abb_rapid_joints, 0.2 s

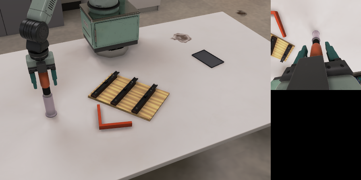R joints 41 50 -5 85 6 46 -42, 400 -420 165, 0 0 -100, -10 -99 0, 64. Camera 1382 -508 884, -70 34 -63, 42 91 2
MoveAbsJ [40.9,49.5,-5.3,85.2,5.6,45.7,-42.5], vmax, fine, tool0;
g_MoveTo 63.8;

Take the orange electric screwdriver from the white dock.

g_MoveTo 23.8;
